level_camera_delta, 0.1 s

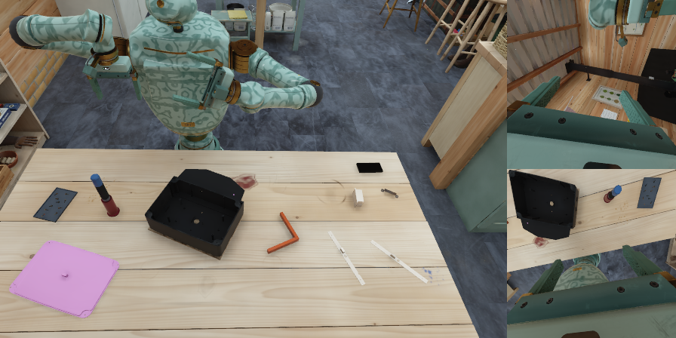R -391 603 806, 0 100 -1, -100 0 -3, 110. L -161 470 712, -86 -45 -25, -38 88 -29, 110. Base. Camera 1083, 3 76 65, 100 -4 0

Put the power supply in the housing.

R500500500 L533543441569495522500
